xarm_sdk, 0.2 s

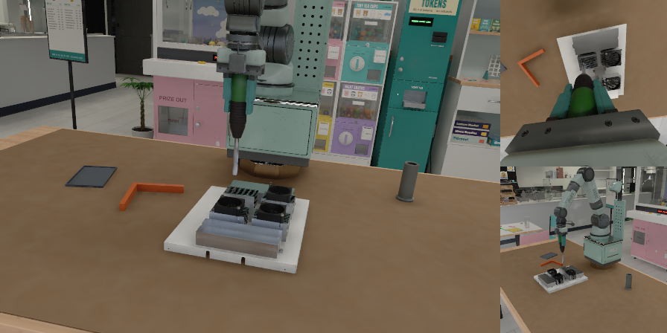R 351 -37 257, 0 0 -100, 1 100 0, 37. Camera 1210 152 428, -93 -17 -33, -20 98 7
arm.set_servo_cartesian([351.0, -36.5, 256.5, 179.9, 0.0, 179.6])
arm.set_gripper_position(338)

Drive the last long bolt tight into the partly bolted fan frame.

arm.set_servo_cartesian([351.0, -36.4, 255.3, 179.9, 0.0, 179.6])
arm.set_gripper_position(9)
